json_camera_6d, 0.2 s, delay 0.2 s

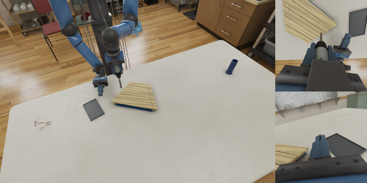R -241 14 994, 13 81 -57, -99 13 -3, 2. L -114 -115 885, 6 65 76, -98 17 -6, 33. Base. Camera 832, -6 -64 -76
{"right": {"position": [-0.241, 0.014, 0.994], "rotation": [-0.049, -0.572, -0.819, -0.990, 0.133, -0.034], "gripper": 0.002}, "left": {"position": [-0.114, -0.115, 0.885], "rotation": [0.168, 0.745, -0.645, -0.984, 0.167, -0.063], "gripper": 0.033}, "base": [0.000, 0.000, 0.000]}

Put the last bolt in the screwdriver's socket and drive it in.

{"right": {"position": [-0.241, 0.013, 0.994], "rotation": [-0.049, -0.572, -0.819, -0.990, 0.134, -0.034], "gripper": 0.000}, "left": {"position": [-0.199, -0.103, 0.862], "rotation": [0.167, 0.741, -0.650, -0.984, 0.165, -0.064], "gripper": 0.000}, "base": [0.000, 0.000, 0.000]}
